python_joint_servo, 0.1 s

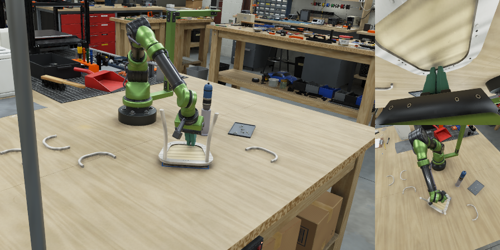R joints 44 44 33 96 -23 76 -152, 382 -64 42, -21 42 -88, -89 -45 -1, 6. Camera 1208 -1032 596, -62 70 -36, 73 68 6
arm.servo_j([0.767, 0.776, 0.574, 1.679, -0.404, 1.318, -2.661])
arm.gripper.move(0.006)

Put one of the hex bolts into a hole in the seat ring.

arm.servo_j([0.766, 0.776, 0.573, 1.682, -0.402, 1.312, -2.658])
arm.gripper.move(0.020)
